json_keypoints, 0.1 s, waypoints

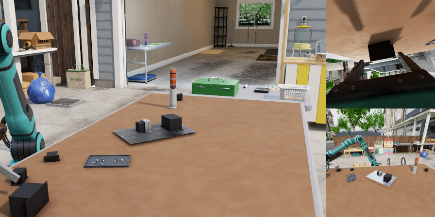R 512 -698 66, 82 12 -56, -14 99 0, 95. Camera 1116 -1372 475, -25 94 -25, 97 26 0
{"arm": {"points": [413.4, -712.0, 132.8, 520.2, -754.9, 66.1, 504.2, -641.4, 66.0]}}

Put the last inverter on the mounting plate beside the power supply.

{"arm": {"points": [439.9, -707.5, 115.7, 546.4, -750.4, 48.6, 530.5, -637.0, 48.6]}}
